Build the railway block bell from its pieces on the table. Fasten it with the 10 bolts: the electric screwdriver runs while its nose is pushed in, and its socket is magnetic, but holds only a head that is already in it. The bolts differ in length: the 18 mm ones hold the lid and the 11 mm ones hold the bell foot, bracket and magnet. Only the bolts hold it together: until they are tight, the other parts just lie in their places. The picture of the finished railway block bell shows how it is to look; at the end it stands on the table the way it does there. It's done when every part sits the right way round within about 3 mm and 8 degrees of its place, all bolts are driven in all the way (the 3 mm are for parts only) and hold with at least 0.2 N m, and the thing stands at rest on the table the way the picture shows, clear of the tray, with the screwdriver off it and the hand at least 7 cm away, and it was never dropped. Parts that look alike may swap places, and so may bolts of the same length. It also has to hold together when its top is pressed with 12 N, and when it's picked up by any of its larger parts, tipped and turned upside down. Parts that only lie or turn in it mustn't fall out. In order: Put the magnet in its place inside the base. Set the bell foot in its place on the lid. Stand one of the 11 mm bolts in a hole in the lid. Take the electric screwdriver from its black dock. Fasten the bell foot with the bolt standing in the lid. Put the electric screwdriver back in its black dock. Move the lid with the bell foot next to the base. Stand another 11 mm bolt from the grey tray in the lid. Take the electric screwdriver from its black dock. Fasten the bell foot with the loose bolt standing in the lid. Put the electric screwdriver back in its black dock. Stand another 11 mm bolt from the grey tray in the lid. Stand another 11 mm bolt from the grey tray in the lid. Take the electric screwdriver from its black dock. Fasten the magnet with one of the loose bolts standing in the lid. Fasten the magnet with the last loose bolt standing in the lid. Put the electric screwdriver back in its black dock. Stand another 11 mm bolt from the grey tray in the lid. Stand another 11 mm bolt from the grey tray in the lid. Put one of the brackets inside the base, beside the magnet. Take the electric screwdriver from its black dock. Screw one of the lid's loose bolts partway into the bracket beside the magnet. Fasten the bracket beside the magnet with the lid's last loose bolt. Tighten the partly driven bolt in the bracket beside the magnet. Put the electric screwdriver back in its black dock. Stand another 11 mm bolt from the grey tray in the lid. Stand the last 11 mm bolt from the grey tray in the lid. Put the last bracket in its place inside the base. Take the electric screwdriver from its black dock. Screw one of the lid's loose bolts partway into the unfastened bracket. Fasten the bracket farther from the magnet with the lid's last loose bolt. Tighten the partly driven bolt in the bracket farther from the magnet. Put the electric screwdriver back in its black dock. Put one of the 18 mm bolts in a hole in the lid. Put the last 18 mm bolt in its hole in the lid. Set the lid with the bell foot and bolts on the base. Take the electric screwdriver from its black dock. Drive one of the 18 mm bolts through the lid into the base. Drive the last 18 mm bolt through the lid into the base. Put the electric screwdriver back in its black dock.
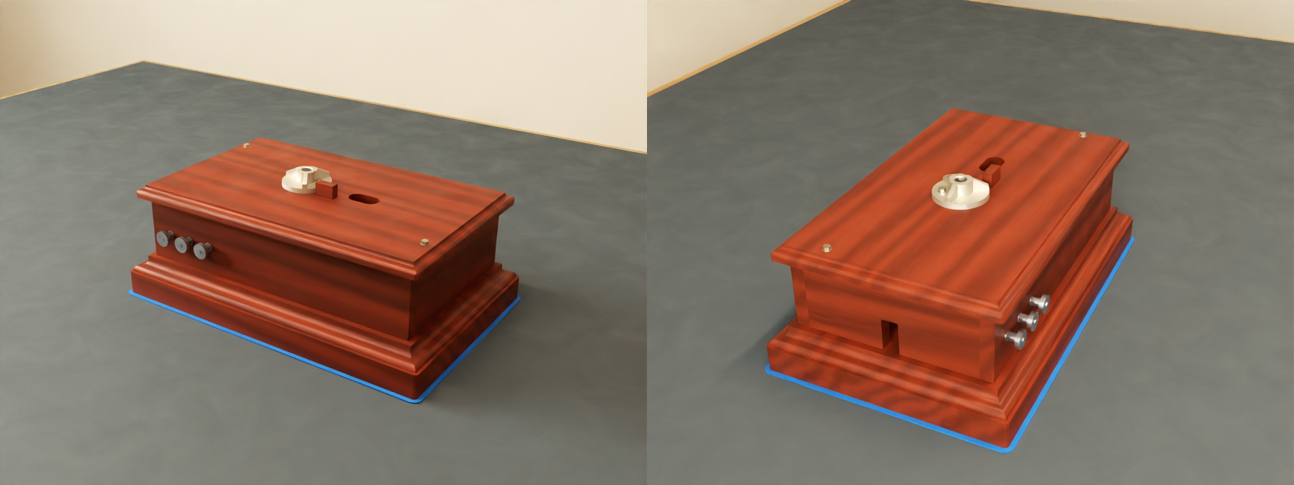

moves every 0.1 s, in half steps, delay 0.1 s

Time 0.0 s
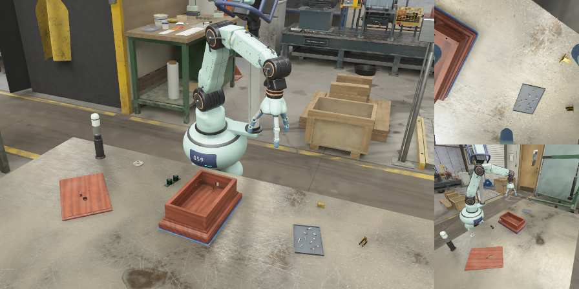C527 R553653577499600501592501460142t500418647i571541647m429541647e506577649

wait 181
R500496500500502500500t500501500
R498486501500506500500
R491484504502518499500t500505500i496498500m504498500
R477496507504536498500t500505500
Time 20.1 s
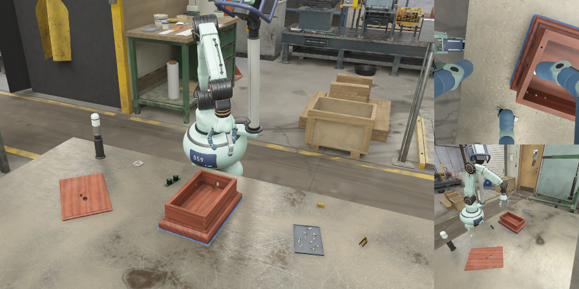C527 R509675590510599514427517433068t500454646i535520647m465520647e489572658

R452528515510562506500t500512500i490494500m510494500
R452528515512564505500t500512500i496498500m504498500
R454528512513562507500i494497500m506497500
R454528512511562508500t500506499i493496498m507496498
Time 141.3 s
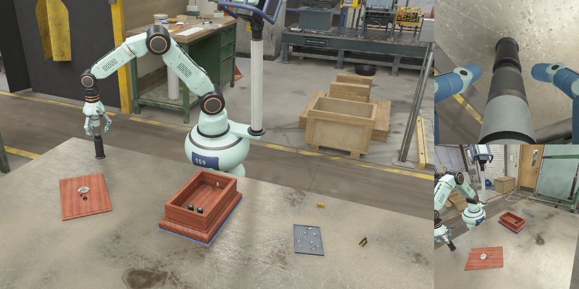C527 R364691661500600501401500488062t500461647i534519647m467519647e440586665

R500504500
hold
R500504500
Rt500501500i499499500m502499500
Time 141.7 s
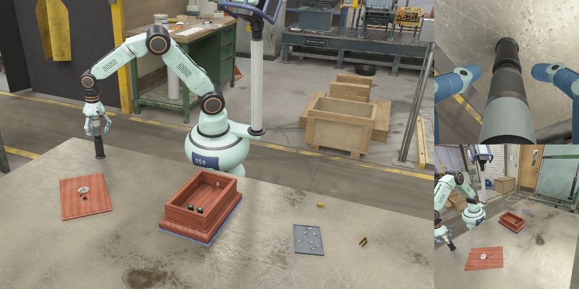C527 R364692661500600501401500488062t500461647i534519647m467519647e440587665

Rt500508498i490494497m510494497
Rt500516496i480488493m520488493
Rt500524492i471483487m528484487
Rt500497502i504503502m495503502
Ri509505503
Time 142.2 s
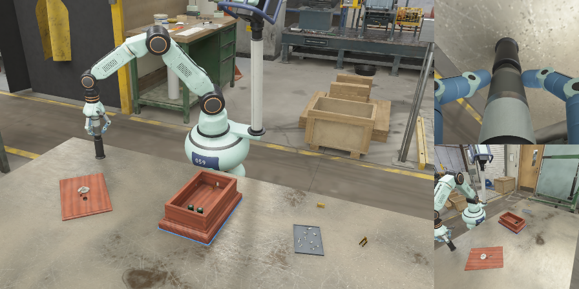C527 R364692661500600501401500488030t500475643i521512643m483510641e440587665

R501504502t500489504i511506504m485509506
Rt500495501i506503502m493504502
Rt500501500i499500500m501500500
Rt500510497i489494496m512493496
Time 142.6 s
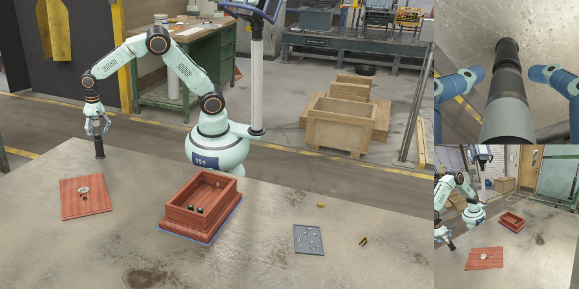C527 R364692661500600501401500488055t500465647i531518647m469518647e440587665

R500502500t500518494i479488491m521488491
Rt500523491i472484486m528484486
Rt500516494i479488490m519489491
Rt500509498i487492496m508495498
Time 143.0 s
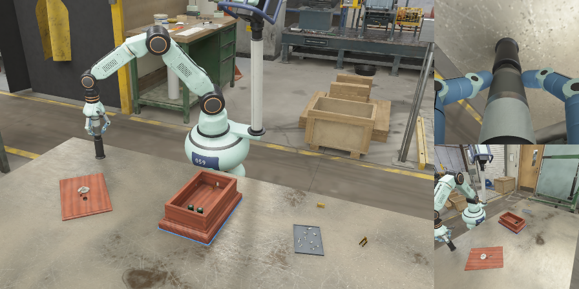C527 R364692661500600501401500488030t500476644i521513644m483510642e440587665

R500504500t500502500i496497499m500500501
Rt500498501i501499501m495503503
R501504502t500501500i497497499m498501501
Rt500507497i490493496m507497497
Rt500514494i482489491m516491491
Rt500515494i481488490m516491492
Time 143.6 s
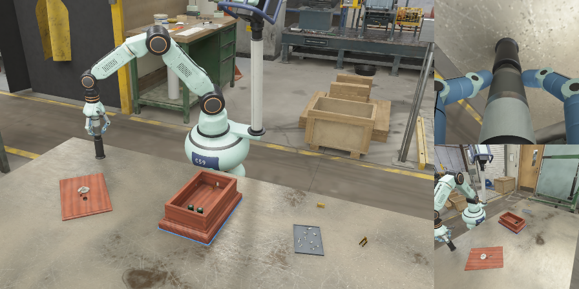C527 R364692661500600500401500488030t500476645i521513645m483510643e440586665

Rt500517492i478486487m517490490
Rt500518492i477485486m518489489
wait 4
Rm518490490
hold
hold
hold
Ri477484486
hold
hold
R500494500
R498482501
R498460501
R500440500
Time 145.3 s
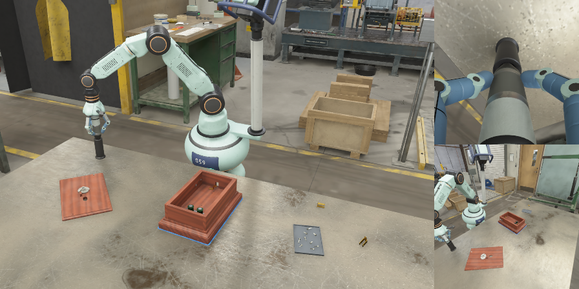C527 R364689661500600501401500488029t500476645i521513645m483510644e441585666

R502426499
R499416498
R500412500
R502410499
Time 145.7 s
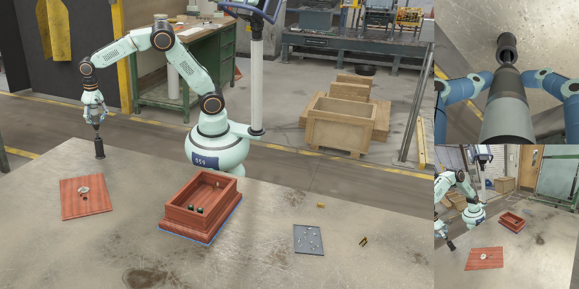C527 R364673661500600501401500488029t500476645i521513645m483510644e447581667

R504438476500496500500
R505478444502490499500
R506510423501488497500m517490490
R507526416501488497500
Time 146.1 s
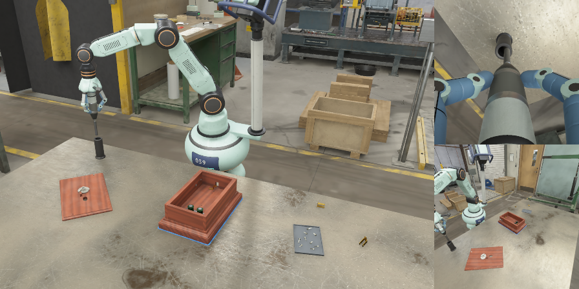C527 R365663653500600502401500484029t500476645i521513645m483510644e448581664

R508534418500486500500
R509534419500486500500
R507536420499486498500
R504536419499486498500
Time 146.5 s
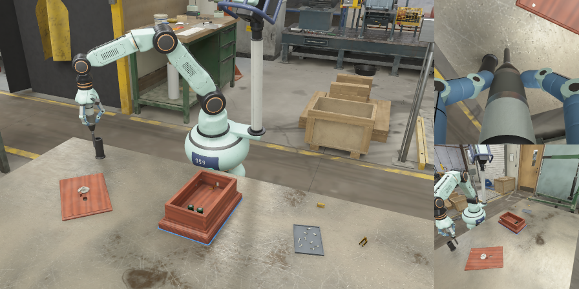C527 R366671635501600503404501474029t500476645i521513645m483510644e445585657

R504534428499488498500i477483485
R506530436499490498500
R505528453498492501500
R505528466498494501500
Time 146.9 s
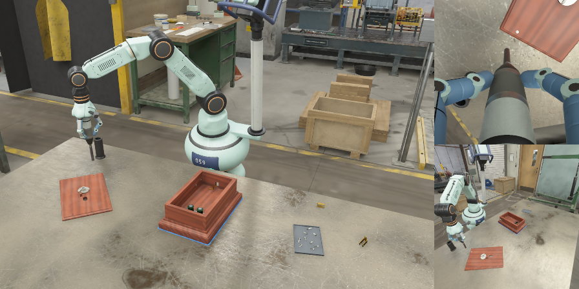C527 R367678619502600503406503465029t500476645i521512645m483510644e442590650

R503524479
R500518491500498500500
R500510500
hold
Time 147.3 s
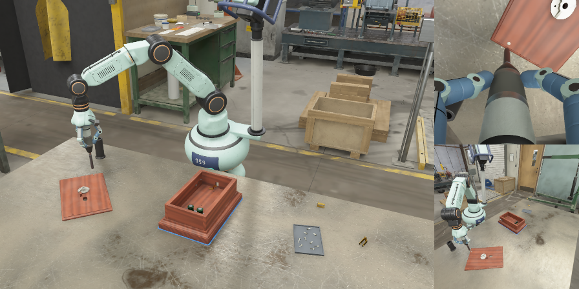C527 R367684616502600503407503463029t500476645i521512645m483510644e441592649

R500498500
R500498500m517491491
hold
hold
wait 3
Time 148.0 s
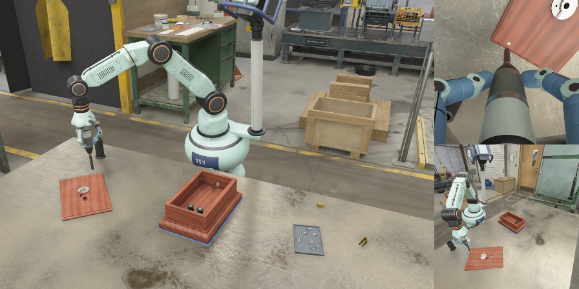C527 R367684616501600503407502463029t500476645i521512645m483510644e441592649

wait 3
R502500499i477486487m519489488
R504512498497500499500
R504520496496500500500
R504518496496500500500i477486487
R504512498
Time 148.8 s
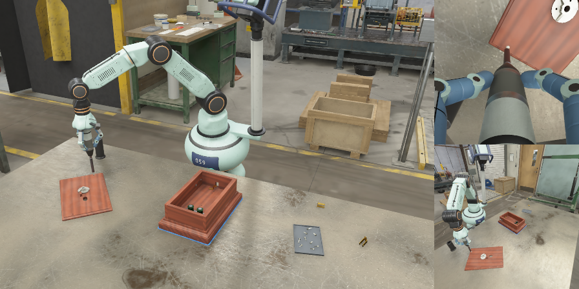C527 R368688615502600500407502463029t500476645i521513645m483510644e441593648

hold
R500500500
hold
hold
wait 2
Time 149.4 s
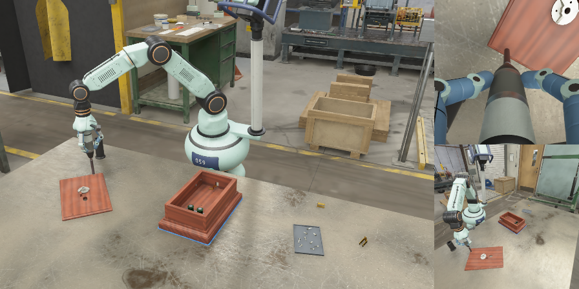C527 R368689615502600500407501463029t500476645i521513645m483510644e441593648

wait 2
R500504500
R500510500
R500514500
R500516500
hold
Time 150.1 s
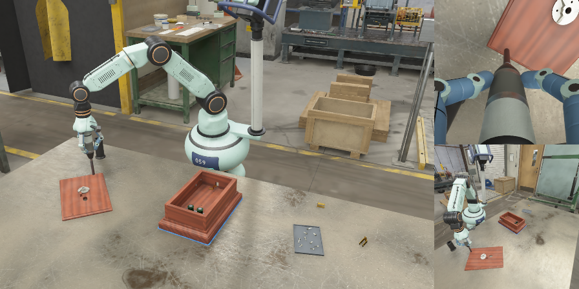C527 R368691615502600500407501463029t500476645i521513645m483509644e440594648

hold
hold
hold
R503510501
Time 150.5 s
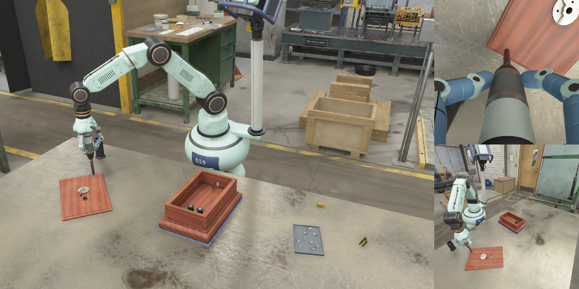C527 R368691615502600500407501463029t500476645i521513645m483509644e440594648

hold
hold
hold
hold
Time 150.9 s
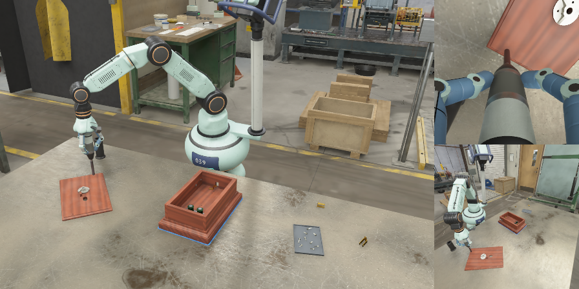C527 R368691615501600500407501463029t500476645i521513645m483510644e440593648

hold
R500510500
hold
hold
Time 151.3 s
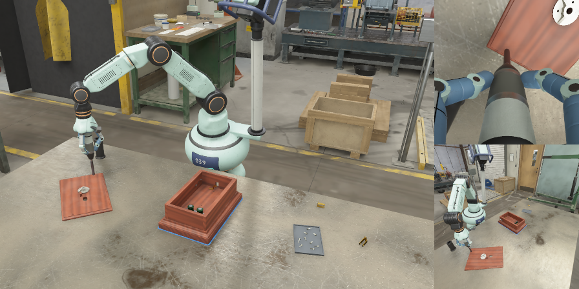C527 R368691615501600500407501463029t500476645i521513645m483510644e440594648

hold
hold
hold
hold
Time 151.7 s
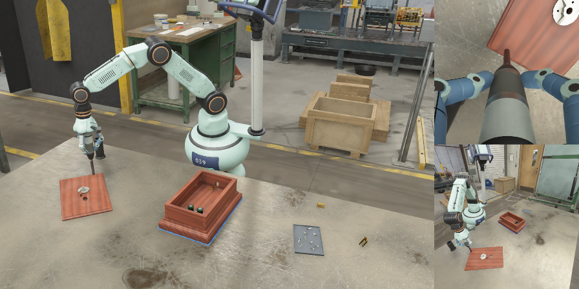C527 R368691615501600500407501463029t500476645i521513645m483510644e440594648

hold
hold
hold
R500502500
